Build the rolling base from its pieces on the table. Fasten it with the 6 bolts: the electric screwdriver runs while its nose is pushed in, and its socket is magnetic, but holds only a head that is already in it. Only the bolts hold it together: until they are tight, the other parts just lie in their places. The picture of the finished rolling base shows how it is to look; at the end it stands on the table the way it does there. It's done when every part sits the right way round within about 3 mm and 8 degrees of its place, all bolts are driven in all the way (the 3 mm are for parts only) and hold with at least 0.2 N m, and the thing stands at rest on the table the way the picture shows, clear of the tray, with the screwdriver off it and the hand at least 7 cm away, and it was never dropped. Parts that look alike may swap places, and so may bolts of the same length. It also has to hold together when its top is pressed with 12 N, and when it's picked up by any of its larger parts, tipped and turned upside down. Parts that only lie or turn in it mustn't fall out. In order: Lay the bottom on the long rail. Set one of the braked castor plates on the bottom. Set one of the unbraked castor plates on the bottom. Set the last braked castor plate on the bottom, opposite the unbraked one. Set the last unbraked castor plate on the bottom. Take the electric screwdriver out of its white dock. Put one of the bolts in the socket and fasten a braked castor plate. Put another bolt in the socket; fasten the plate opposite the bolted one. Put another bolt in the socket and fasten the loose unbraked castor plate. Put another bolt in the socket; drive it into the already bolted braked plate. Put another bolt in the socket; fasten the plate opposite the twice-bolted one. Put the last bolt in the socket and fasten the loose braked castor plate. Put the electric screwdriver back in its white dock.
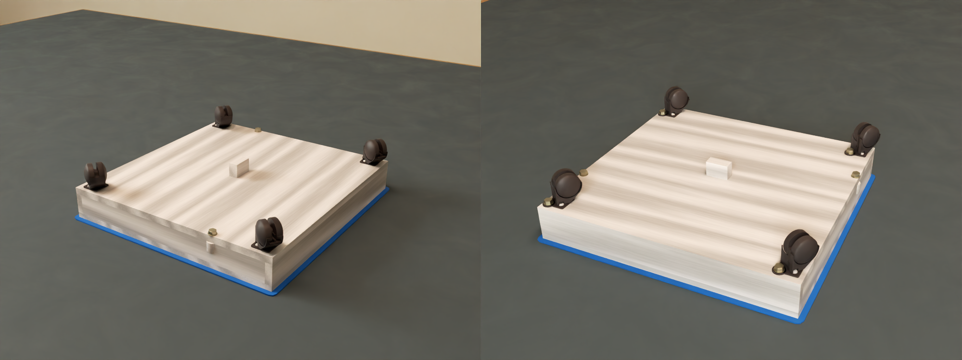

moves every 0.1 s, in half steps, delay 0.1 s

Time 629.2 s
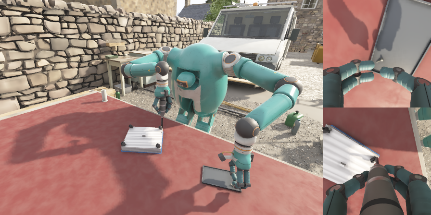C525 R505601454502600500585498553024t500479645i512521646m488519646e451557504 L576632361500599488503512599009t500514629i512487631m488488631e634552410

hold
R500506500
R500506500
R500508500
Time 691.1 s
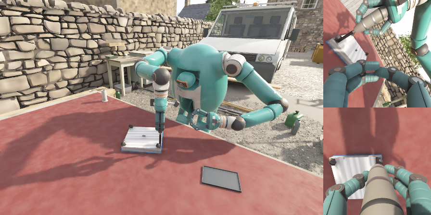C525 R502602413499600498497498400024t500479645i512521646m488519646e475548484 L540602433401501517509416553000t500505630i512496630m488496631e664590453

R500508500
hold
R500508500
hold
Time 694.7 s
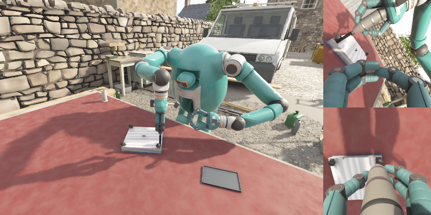C525 R502602413499600497498497400024t500479645i512521646m488519646e475548484 L540602433401501517509416553000t500505630i512496630m488496631e664590453

hold
hold
hold
R500506500500504500500
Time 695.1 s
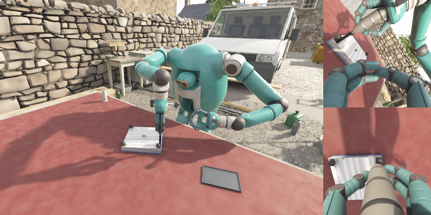C525 R502602413499600497498497400024t500479645i512521646m488519646e475548484 L540602433401501517509416553000t500505630i512496630m488496631e664590453

R500504500500510500500
R500502500500512500500
R500500500500510500500
R500498500500504500500
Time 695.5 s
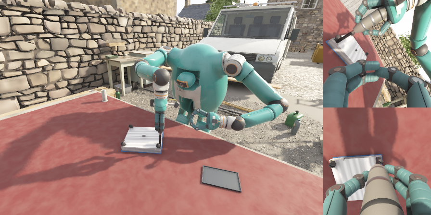C525 R502602413499600497491497400024t500479645i512521646m488519646e474548484 L540602433401501517509416553000t500505630i512496630m488496631e664590453

R500498500500496500500
R500496500
R500492500500498500500
R500490500
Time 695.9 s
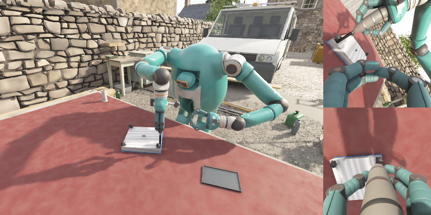C525 R502601413499600498493497400024t500479645i512521646m488519646e474548484 L540602432401501517509416553000t500505630i512496630m488496631e664590453

R500488500
R500490500
R500490500
hold
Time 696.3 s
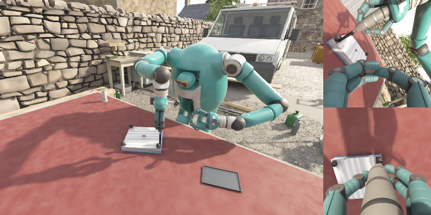C525 R502600413499600497493497400024t500479645i512521646m488519646e474547484 L540602432401501517509416553000t500505630i512496630m488496631e664590453

R500496500
hold
hold
hold
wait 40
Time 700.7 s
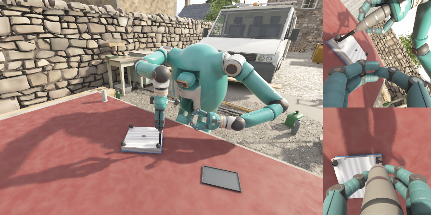C525 R502599413499600498493497400024t500479645i512521646m488519646e474547484 L540603432401501517509416553000t500505630i512496630m488496631e664590453

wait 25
R499490501 L506500506
R497474506 L517500520
R486464520500498500500 L521498527
R465470547500494500500 L514498517
R444482571501492499500
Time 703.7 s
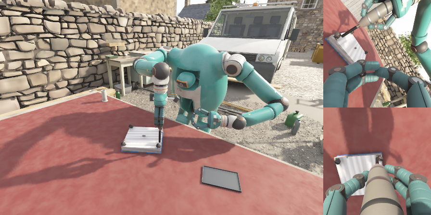C525 R500594416498600497494497400024t500479645i512521646m488519646e468545487 L543602436401501517509416553000t500505630i512496630m488496631e668589457

R435488582501490499500
R435490585501490499500e417502572
R436490584501492499500
R435490585503492500500
